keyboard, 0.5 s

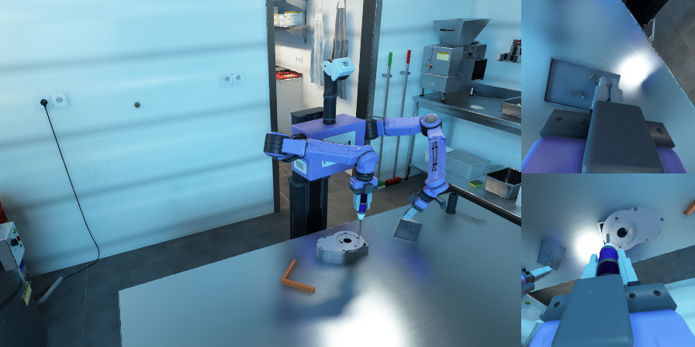R 363 735 1207, 0 100 1, -98 0 -21, 35. L 634 915 1394, -42 89 20, 45 1 89, 9. Base. Camera 964, -2 43 90, 100 5 0

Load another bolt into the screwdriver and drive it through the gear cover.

R> a1 f11 w9 x10 L> a1 f23
